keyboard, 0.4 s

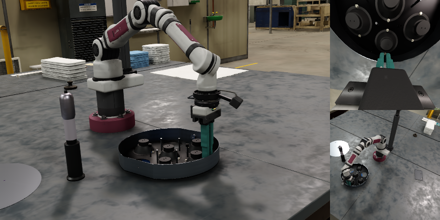R 95 391 944, -1 100 0, 60 1 80, 6. Camera 435, -1 27 96, 100 5 0

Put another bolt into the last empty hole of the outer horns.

> d2 f11 s1 x2
